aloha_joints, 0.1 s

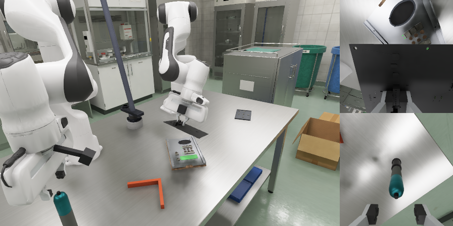R joints -3 -3 -24 132 -1 50 -72, 511 -589 263, 1 1 -100, 71 -71 0, 52. L joints 47 9 -1 136 47 30 -70, 414 -31 167, -12 -40 -91, 96 20 -21, 8. Camera 964 -655 585, -64 65 -41, 73 69 -5
[0.822, 0.162, -0.025, 2.381, 0.823, 0.524, -1.230, 0.10, -0.049, -0.044, -0.421, 2.308, -0.015, 0.872, -1.250, 0.65]

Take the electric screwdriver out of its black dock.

[0.852, 0.172, -0.032, 2.407, 0.625, 0.475, -1.290, 0.00, -0.048, -0.044, -0.419, 2.307, -0.025, 0.875, -1.241, 0.65]
